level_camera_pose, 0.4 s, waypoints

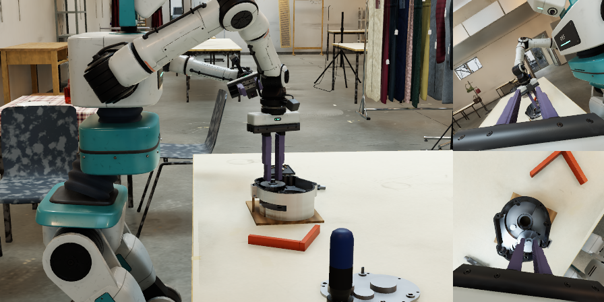R 118 424 1662, 0 100 -1, -93 -1 -37, 20. L 73 229 1927, 4 -1 -100, -94 34 -4, 40. Base. Camera 519, 0 21 98, 100 1 0
R530606666500600499407499463020 L518557732504499400406534496040 B500500500

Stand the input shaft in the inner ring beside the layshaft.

R529603666
